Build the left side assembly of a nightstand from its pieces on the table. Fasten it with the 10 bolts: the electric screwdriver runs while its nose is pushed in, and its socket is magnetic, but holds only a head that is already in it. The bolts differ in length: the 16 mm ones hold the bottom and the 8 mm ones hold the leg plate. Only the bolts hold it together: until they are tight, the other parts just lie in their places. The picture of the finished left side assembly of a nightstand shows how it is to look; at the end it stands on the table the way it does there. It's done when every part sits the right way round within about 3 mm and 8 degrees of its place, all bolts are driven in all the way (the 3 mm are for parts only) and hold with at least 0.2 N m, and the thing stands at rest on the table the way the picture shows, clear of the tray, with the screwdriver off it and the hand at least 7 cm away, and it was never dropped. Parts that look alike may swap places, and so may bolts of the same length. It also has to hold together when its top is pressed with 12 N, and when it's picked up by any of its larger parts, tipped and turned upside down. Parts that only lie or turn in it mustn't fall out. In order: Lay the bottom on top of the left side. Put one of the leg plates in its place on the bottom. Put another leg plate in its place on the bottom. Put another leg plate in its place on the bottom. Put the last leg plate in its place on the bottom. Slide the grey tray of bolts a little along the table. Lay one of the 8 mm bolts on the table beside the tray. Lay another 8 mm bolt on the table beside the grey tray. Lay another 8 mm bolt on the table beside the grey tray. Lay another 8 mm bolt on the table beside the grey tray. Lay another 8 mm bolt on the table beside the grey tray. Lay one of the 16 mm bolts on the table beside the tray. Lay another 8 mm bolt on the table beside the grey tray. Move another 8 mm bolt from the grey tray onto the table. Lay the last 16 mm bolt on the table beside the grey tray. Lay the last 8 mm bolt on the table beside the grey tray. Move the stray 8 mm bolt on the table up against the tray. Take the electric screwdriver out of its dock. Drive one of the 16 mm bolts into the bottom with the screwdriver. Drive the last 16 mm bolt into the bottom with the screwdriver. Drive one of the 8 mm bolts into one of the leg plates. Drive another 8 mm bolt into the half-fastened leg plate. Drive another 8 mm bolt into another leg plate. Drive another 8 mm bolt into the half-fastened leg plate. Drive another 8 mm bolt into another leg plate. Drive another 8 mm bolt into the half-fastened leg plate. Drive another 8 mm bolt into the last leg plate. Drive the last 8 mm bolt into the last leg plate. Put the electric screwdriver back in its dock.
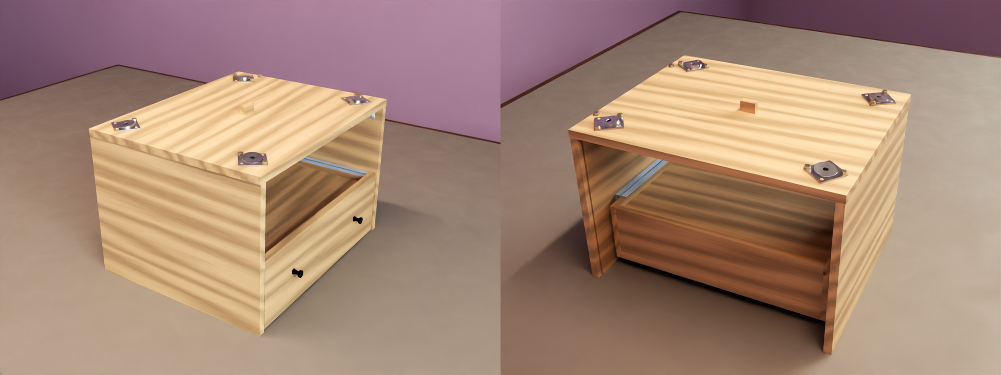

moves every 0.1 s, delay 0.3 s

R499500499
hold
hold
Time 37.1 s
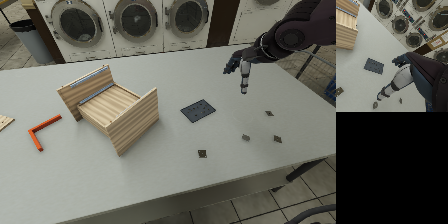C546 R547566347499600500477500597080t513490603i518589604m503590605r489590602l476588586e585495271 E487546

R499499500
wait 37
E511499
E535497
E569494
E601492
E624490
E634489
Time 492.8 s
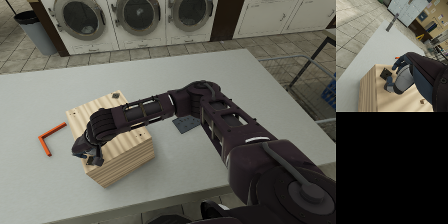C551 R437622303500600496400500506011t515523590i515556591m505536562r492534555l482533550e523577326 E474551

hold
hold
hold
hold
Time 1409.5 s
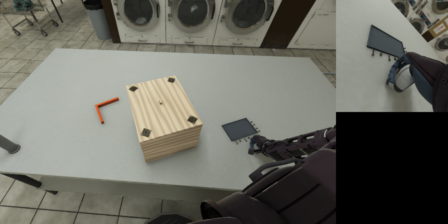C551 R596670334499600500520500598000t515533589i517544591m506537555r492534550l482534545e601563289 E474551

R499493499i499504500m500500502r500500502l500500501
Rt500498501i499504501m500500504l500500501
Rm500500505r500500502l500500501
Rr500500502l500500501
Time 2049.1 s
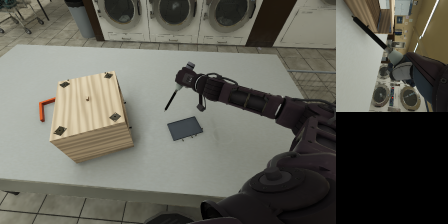C551 R512606381505561579406476524000t530553586i517530559m505529559r492525555l482525554e588574303 E474551

R457473504513490492500r499510490
R456474504513490492500
R456476503513490492500
R457476503513491492500e471492519
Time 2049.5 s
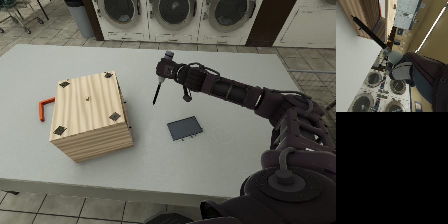C551 R494594384498546589401485506000t530553586i517530559m505529559r492525555l482525554e578576311 E474551

R457475503512492493500
R457474503509494494500m499510492
R457475504507496496500
R457474504507496496500
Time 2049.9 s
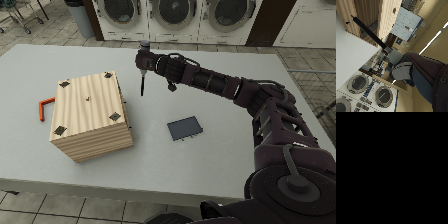C551 R476584386490528595400498491000t530553586i517530559m505529559r492525555l482525554e565575319 E474551

R458474504507497496500
R458472503506497496500m500509491l501509486
R458473503506497496500
R458475504506496496500
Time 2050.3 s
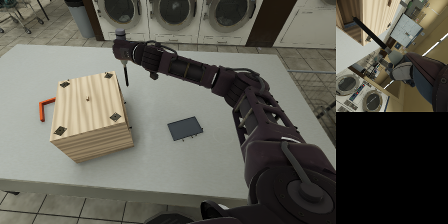C551 R458573389486518597401507484000t530553586i517530559m504529559r492525555l482525554e550571326 E474551

R469482503504497498500
R487491500
R499498498500500500500l500509487
hold
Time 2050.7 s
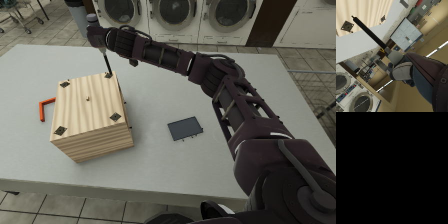C551 R440562391482509598403514481000t530553586i517530559m504529559r492525555l483525554e533563330 E474551

hold
hold
Rl499509487
B502503500
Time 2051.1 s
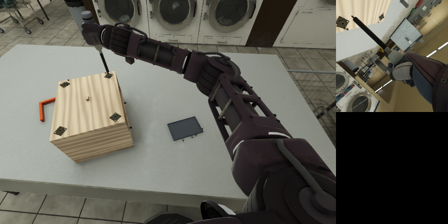C551 R439562391482509598403514481000t530553586i517530559m504529559r492525555l482525554e530562330 E474551

B506511499
B510517498
Rm500509491 B510516499
hold
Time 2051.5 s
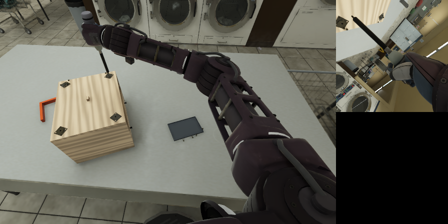C551 R438562391482509598403514481000t530553586i517530559m504529559r492525555l482525554e530562330 E474551

hold
hold
hold
Ri500509487
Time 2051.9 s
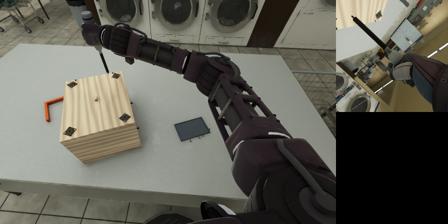C551 R439562391482509598403515481000t530553586i517530559m505529559r492525555l482525554e532562330 E474551

hold
Rl500509486
Ri501509487
hold
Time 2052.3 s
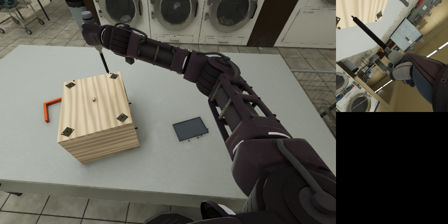C551 R439562391482509598403514481000t530553586i516530559m505529559r492525555l482525554e530562330 E474551

hold
hold
hold
R500501499
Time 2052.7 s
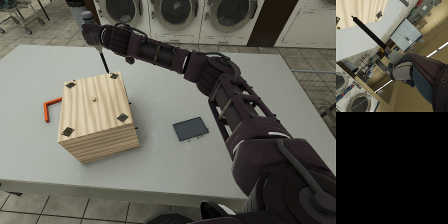C551 R439562391482509598403514481000t529553586i516530559m505529559r492525555l482525554e530562330 E474551

R499513500
R497523501499500500500
R497524501
R499517499
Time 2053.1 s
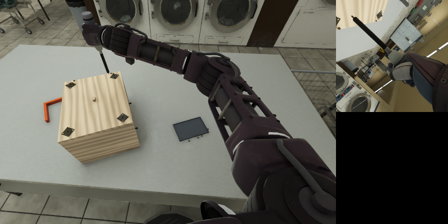C551 R439563392482509598403514481000t529553586i516530559m505529559r492525555l482525554e530562330 E474551

R500509498
hold
hold
Ri502509487
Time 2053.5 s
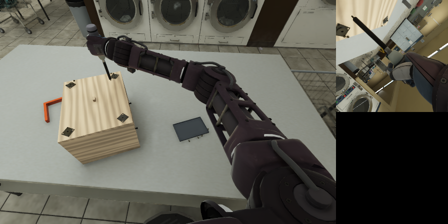C551 R438572392482509598403514481000t529553586i516530559m505529559r492525555l482525554e529568329 E474551

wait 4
Ri501509487
hold
hold
Rm500510492
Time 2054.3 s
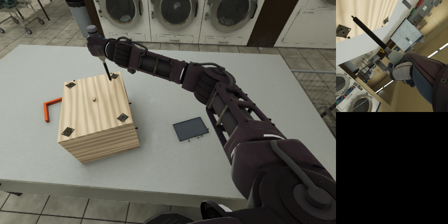C551 R438572392482509598403514481000t530553586i517530559m505529559r492525555l482525554e529568329 E474551

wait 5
Rm500509491
hold
R501499501
R503499508
R504500513
R504500514500500501500r500510490
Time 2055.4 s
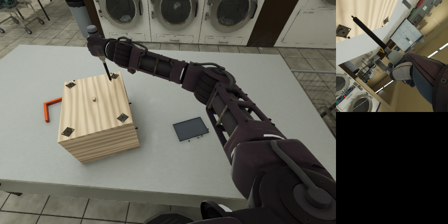C551 R438572392482509598403514481000t530553586i517530559m505529559r492525555l482525554e529568329 E474551

R503500511
R503502508
R502503503
Rr499510490
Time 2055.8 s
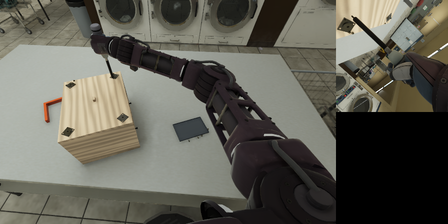C551 R440573398482509598403514481000t530553586i517530559m505529559r493525555l482525554e529567329 E474551

hold
hold
Rr498510491
Rm499509491
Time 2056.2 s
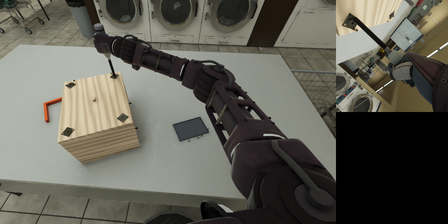C551 R441574400482509598403513481000t530553586i517530559m505529559r493525555l482525554e529567329 E474551

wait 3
Rr499510490
Ri500509487
R499499499
hold
R500500499i501509487
R500501499
hold
hold
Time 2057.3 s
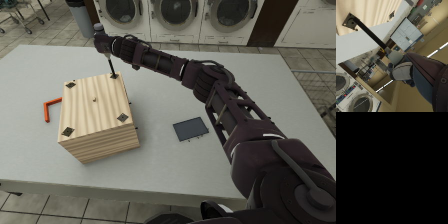C551 R440574400482509598403513481000t529553586i516530559m504529559r492525555l482525554e528567329 E474551

R499500498m500509491
hold
R500500498
R500501498
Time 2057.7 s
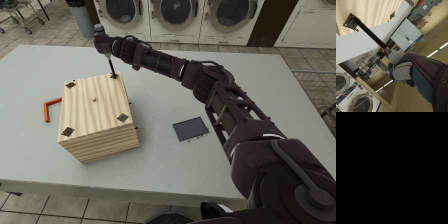C551 R441575401482509598403513481000t529553586i516530559m504529559r492525555l482525554e528567329 E474551

hold
R500501498
R500501498
R500502498
